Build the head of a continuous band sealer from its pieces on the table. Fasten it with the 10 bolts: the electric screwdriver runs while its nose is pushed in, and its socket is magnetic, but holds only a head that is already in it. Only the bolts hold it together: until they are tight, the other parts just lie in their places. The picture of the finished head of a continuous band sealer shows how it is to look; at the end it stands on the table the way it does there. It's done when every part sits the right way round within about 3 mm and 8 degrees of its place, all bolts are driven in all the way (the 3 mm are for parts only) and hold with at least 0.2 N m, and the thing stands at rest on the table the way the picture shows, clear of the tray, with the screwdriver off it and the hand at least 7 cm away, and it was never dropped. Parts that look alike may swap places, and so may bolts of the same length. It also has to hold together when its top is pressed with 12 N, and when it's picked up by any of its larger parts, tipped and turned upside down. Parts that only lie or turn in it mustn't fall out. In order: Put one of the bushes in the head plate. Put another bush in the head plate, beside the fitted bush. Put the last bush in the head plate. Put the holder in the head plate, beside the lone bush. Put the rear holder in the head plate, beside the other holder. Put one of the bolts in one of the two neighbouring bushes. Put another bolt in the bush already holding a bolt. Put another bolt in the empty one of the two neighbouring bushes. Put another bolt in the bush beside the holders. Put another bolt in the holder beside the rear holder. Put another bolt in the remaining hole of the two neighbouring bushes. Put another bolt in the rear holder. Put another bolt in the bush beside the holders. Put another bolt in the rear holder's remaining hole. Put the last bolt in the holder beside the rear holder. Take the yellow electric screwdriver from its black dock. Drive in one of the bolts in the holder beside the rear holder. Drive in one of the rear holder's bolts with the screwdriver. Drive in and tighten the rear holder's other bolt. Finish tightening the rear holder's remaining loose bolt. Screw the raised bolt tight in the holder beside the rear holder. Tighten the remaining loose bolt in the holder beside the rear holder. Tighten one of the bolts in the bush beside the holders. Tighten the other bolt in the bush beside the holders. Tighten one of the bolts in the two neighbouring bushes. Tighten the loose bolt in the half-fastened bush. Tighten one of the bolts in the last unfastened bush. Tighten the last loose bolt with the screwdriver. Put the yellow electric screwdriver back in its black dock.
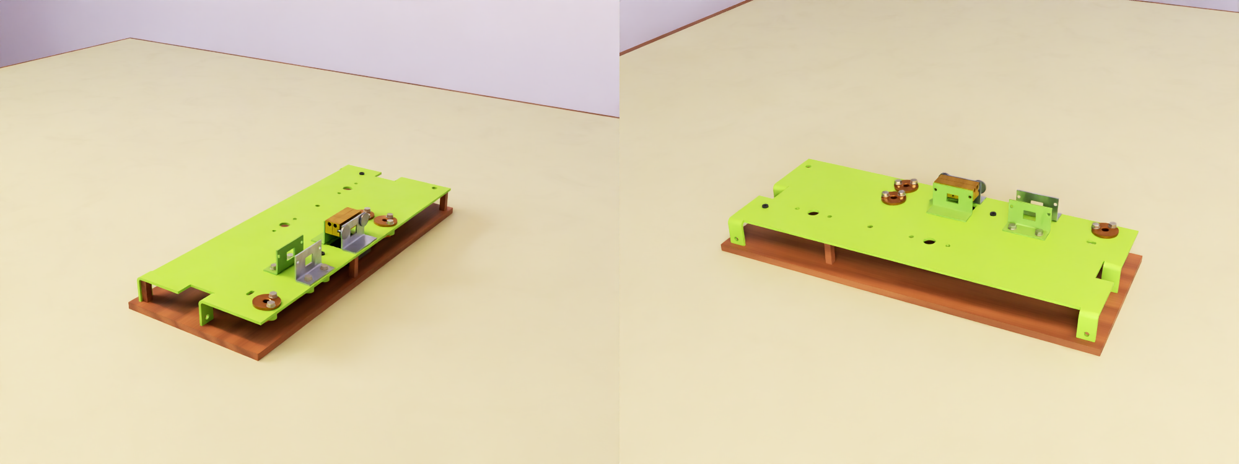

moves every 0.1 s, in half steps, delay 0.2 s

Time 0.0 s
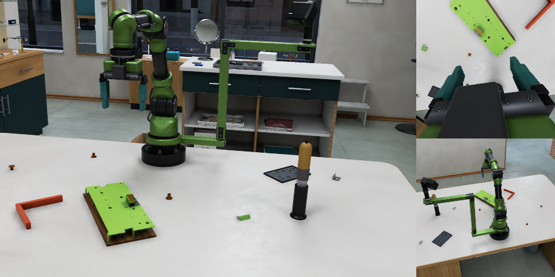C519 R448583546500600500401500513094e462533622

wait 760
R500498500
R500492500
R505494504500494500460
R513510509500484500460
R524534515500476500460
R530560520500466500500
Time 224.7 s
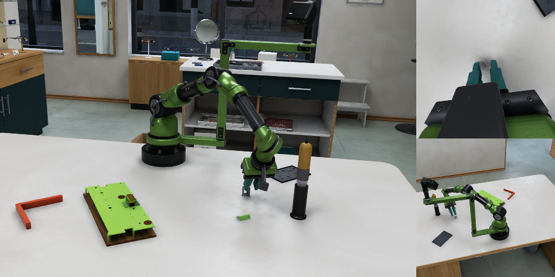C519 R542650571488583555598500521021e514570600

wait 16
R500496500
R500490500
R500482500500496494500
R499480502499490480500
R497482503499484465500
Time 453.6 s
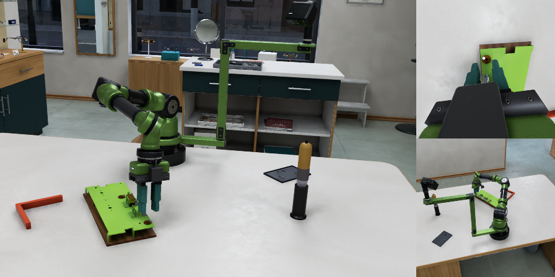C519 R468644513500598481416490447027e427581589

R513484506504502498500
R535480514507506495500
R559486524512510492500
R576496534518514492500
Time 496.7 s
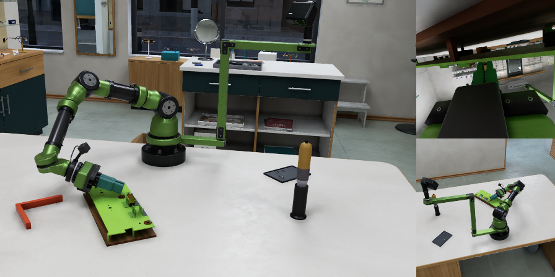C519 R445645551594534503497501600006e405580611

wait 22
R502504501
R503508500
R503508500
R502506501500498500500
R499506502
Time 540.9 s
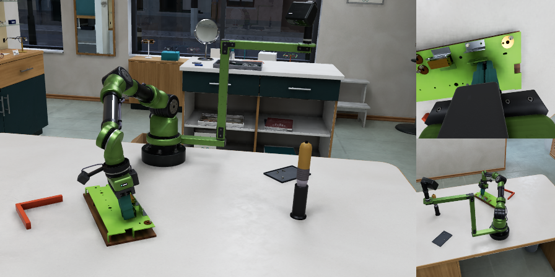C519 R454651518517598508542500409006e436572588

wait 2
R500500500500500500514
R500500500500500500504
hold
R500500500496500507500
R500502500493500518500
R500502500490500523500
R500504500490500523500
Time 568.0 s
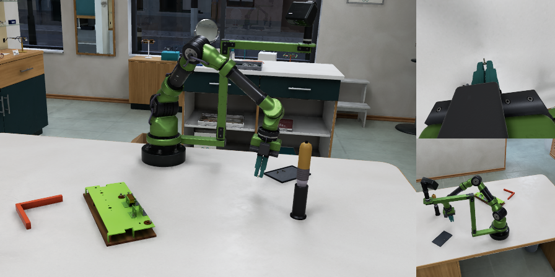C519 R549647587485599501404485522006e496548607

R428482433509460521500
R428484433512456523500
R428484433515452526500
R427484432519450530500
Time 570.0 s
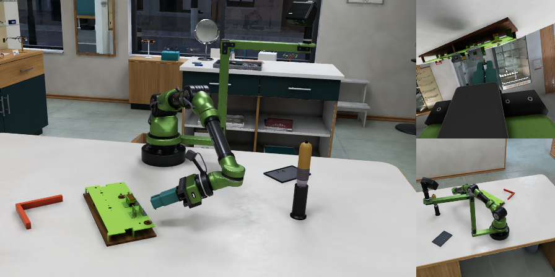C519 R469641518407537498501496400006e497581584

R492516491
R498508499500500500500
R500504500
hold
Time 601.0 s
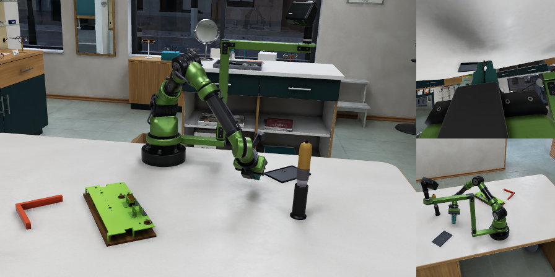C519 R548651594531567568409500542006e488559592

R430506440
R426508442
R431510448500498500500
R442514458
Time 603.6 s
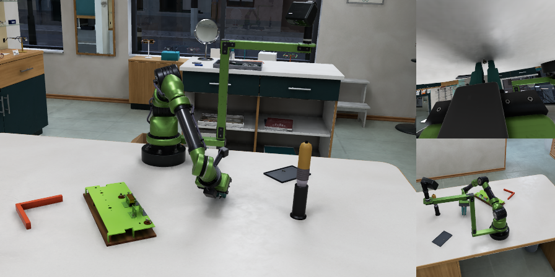C519 R520656571529567569408500539012e475568584

R500482500
R500486500
hold
hold
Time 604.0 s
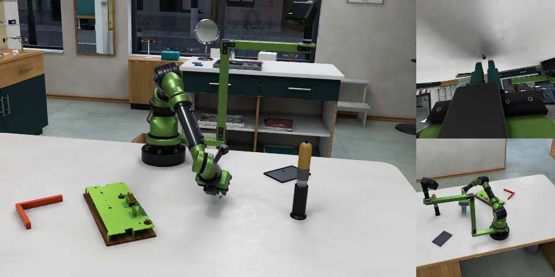C519 R520654571529567569408500539012e475566585

hold
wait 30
R500494500
R500484500497498500500
R500480500490492497500
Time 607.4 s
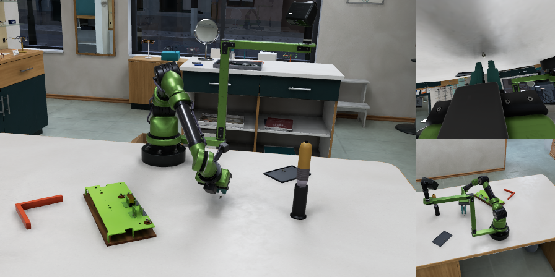C519 R520653571529567569408500539012e475565585

R500480500479482490500
R498486499468470485500
R498494499458460482515
R500498497455454482500
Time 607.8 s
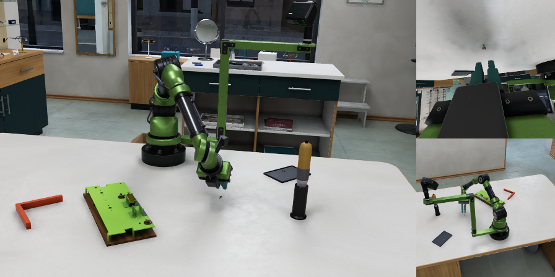C519 R520649571526573564405508529012e475561588

R500498497453452484500
R500500497455450488500
R498500499458448490500
R498498499460444494500
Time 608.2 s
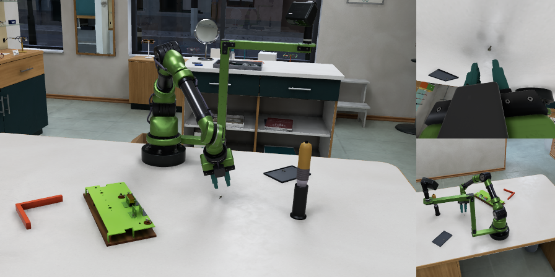C519 R520648570518588543404524490027e474551595

R498498499460444497500
R498500499462444501500
R498500499462442504500
R500500497464442508500
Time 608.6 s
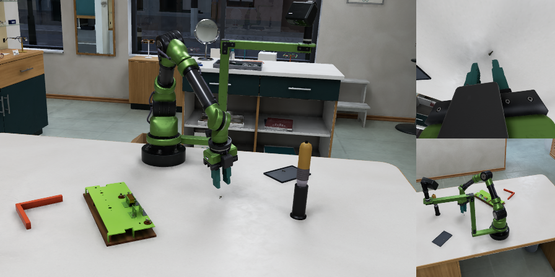C519 R519648570508598520418518445027e475544604

R500500497465442512500
R498500499467442517500
R498500499469442521500
R500500497471444525500
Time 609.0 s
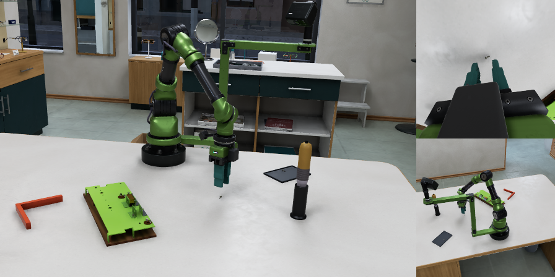C519 R519648570497600494450494414027e478539612

R500498497471444528500
R500498497474446530500
R500500497476446534500
R498500499477448539500
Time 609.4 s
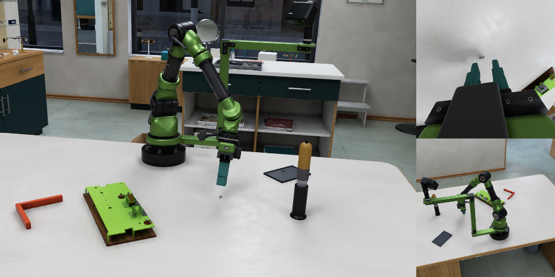C519 R519648569488595472488471405027e484537618

R498500499478450541500
R498500499478452544500
R498500499479454548500e543518500
R498498496480456551500
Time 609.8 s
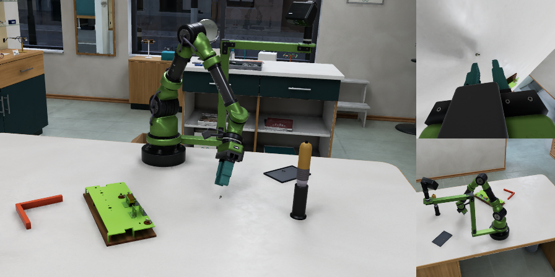C519 R519648569478584450534458416027e491538622

R500498497483458554500e540528484
R500498497484462555500e538534472
R500500497483466557500e539540467
R500504497485472551500e539544470
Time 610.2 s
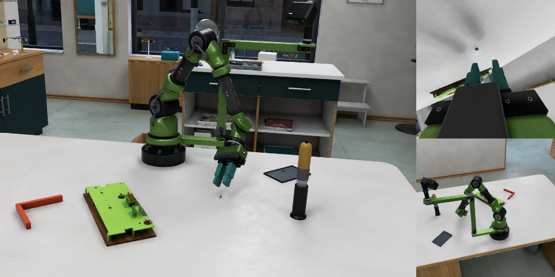C519 R519648568469562428577472443027e500542621

R501508498490480542500e533542473
R500510500493488526500
R500512500498496511500
R498508499499500504500
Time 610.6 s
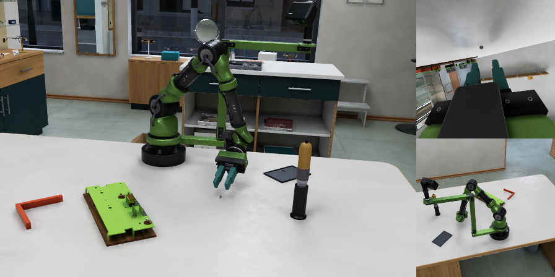C519 R519649568465544417592498460027e508551614

R498504499
hold
hold
hold
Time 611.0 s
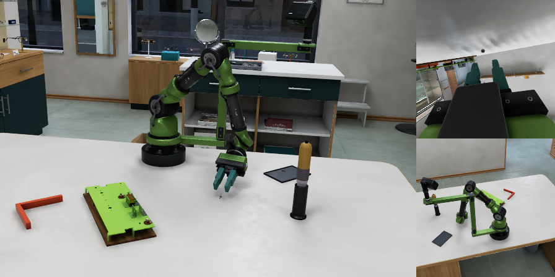C519 R518650568465542416592500461027e511553613

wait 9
R500504500500500500486
R500508500
R500514500500502500500e503514487
R500520500
R500520497500502500500
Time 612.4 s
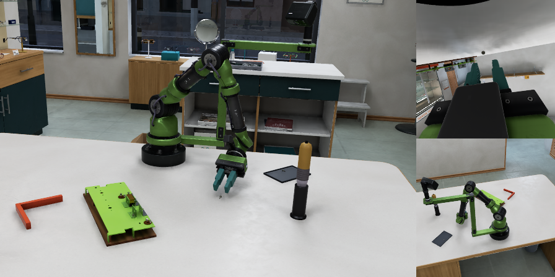C519 R518651568465542416592500461027e511554613

R501516498
R500512500
R500508500
R500504500
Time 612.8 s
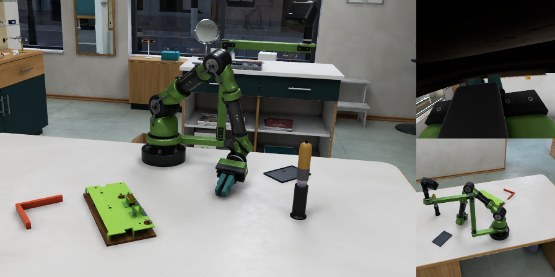C519 R518655567463542417592500460013e513558611

hold
R500502500500500500487
hold
hold
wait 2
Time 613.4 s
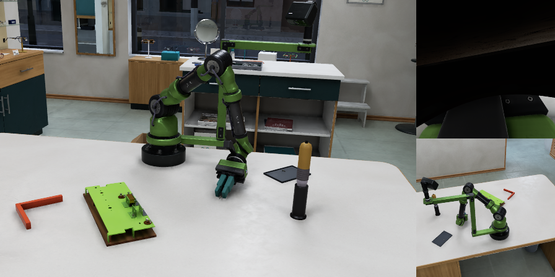C519 R518656567463542417592500460013e514559610

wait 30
R500498500
R498490499501500498500
R495480493504500495500
R490470481509500492500
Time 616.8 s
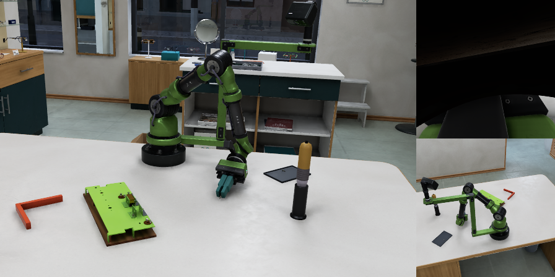C519 R518656567463542417592500460006e514558610

R481464467516500487500
R468462454523500483500
R457462449528500479500
R449462448530502478500
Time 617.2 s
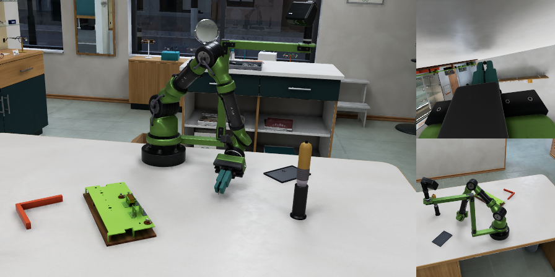C519 R516650563466550420591497460006e504550611

R444462449528502477500
R441462452528504477500
R439464455530506478500
R439464455528506477500
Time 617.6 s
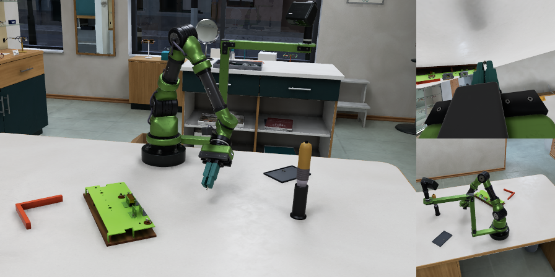C519 R505642552475570433590491457006e482538615

R437466454527508475500
R436466455527510475500
R430470458528514477500
R428474461528516477500
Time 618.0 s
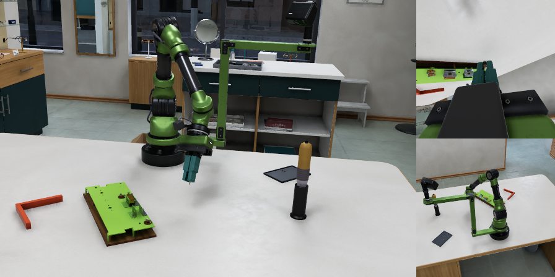C519 R492634542486586451586485450006e468534620

R426476463528518477500e435524468
R425480462527520478500
R424490463528524479500
R424504466531526479500
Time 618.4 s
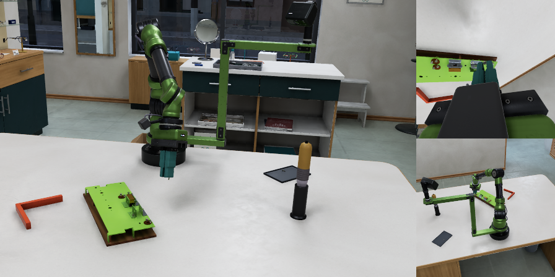C519 R476628534498595470576482437006e455537616

R428522470533528481500
R440544475530530484500
R453560481526528488500
R468568488523522491500
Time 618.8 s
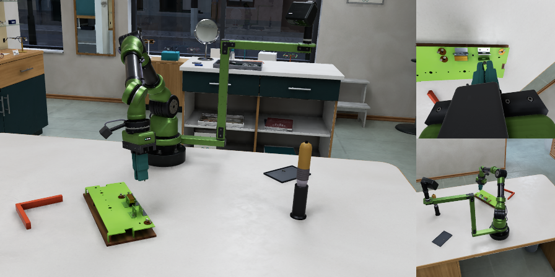C519 R460628526510599492560488421006e444547604

R480566493515516495500
R490556497507510498500
R494542498503504500500
R498528499
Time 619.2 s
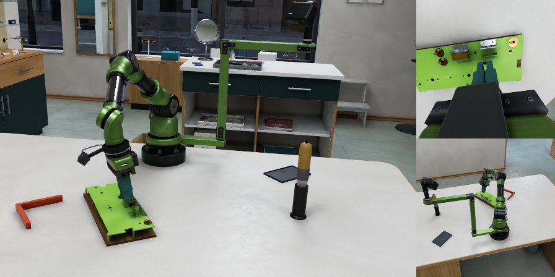C519 R453642523517598507545499410006e440561593

R500514500
hold
R500500500
hold
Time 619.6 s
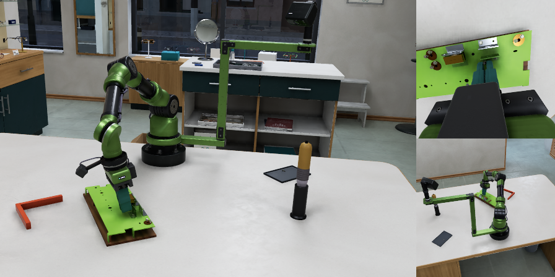C519 R452648523518598508543500410006e439564591

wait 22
R500502500
R502504501
R502508501
R503508500
R500506500
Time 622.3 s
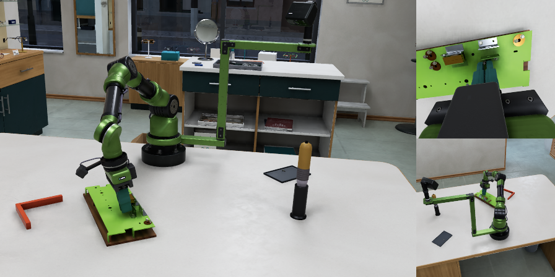C519 R452649523517598508543500410006e439564591

R500504500
hold
R500504500
R500506500
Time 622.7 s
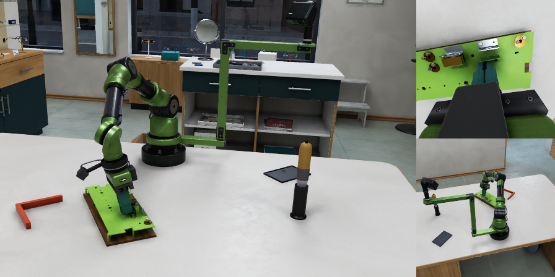C519 R452650523517598508543500410006e439565591

hold
hold
hold
hold
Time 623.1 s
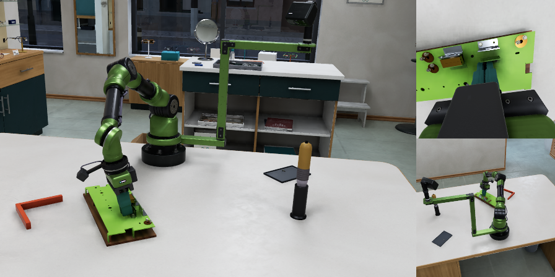C519 R452651523517598508543500410006e439565590

hold
hold
hold
hold
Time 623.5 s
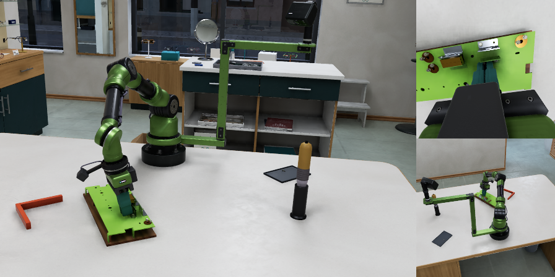C519 R452651523517598508543500410006e439565590

R500500497
hold
hold
hold
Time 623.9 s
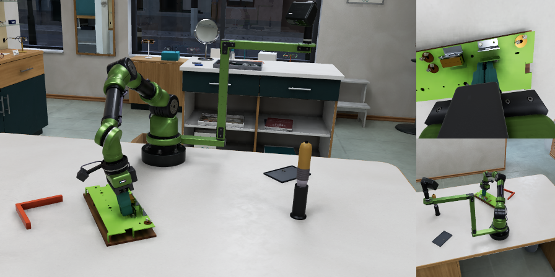C519 R452651523517598508543500410006e439565590

hold
hold
hold
hold
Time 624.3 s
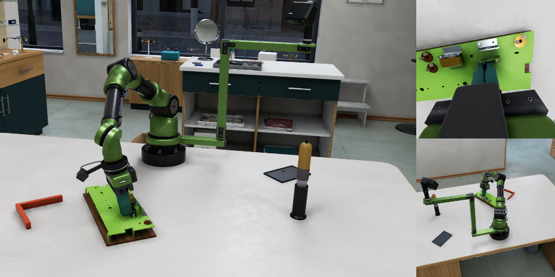C519 R452651523517598508543500410006e439565590

hold
hold
R500500500500500500514
R500500500500500500504
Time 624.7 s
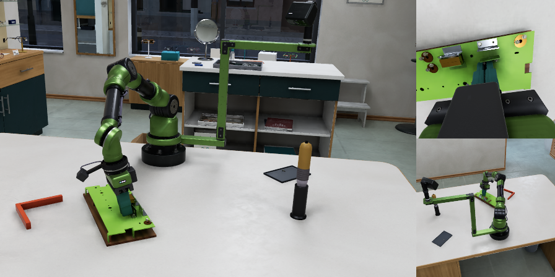C519 R452651523517598508543500410006e439565590

R500500500499500502500
R498500499495500509500
R498502499491500519500
R497502500490500523500
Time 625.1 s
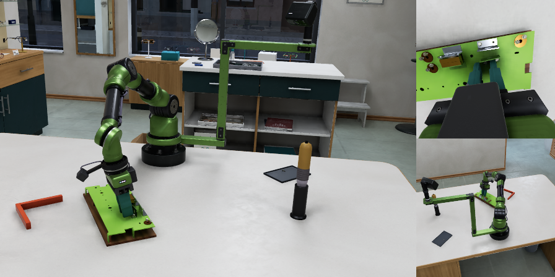C519 R452651523517598508543500410019e439565590

R497502500490500521500
R500502500494500513500
R500500500
R500498500
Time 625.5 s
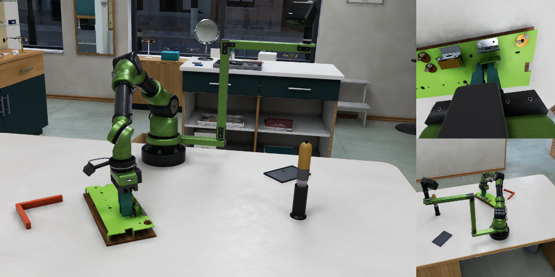C519 R452652523503600501543500410010e444560592

R500492500
R500482500
R500476500
R500476500
